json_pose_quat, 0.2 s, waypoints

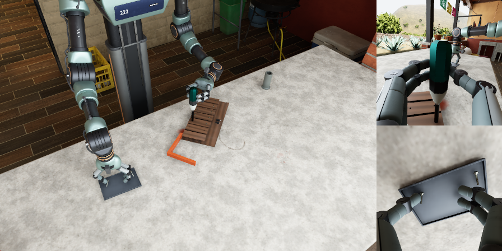R 548 -378 16, 2 4 -100, 41 91 4, 61, tips 0 -40 139, 12 39 140, -12 39 140. L 438 65 164, 50 -87 6, -87 -50 1, 27, tips 0 23 145, 12 -21 147, -12 -21 146. Base. Camera 1252 -496 964, -59 39 -70, 55 84 0
{"right": {"position": [0.548, -0.378, 0.016], "rotation": [0.005, 0.208, 0.978, 0.021], "gripper": 0.061, "thumb": [0.000, -0.040, 0.139], "index": [0.012, 0.039, 0.140], "middle": [-0.012, 0.039, 0.140]}, "left": {"position": [0.438, 0.065, 0.164], "rotation": [0.367, 0.596, -0.342, 0.627], "gripper": 0.027, "thumb": [0.000, 0.023, 0.145], "index": [0.012, -0.021, 0.147], "middle": [-0.012, -0.021, 0.146]}, "base": [0.000, 0.000, 0.000]}

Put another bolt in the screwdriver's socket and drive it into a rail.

{"right": {"position": [0.548, -0.378, 0.031], "rotation": [0.006, 0.265, 0.964, 0.019], "gripper": 0.036, "thumb": [0.000, -0.028, 0.129], "index": [0.012, 0.023, 0.131], "middle": [-0.012, 0.023, 0.131]}, "left": {"position": [0.438, 0.065, 0.158], "rotation": [0.367, 0.600, -0.341, 0.624], "gripper": 0.012, "thumb": [0.000, -0.005, 0.133], "index": [0.012, 0.001, 0.138], "middle": [-0.012, -0.001, 0.139]}}
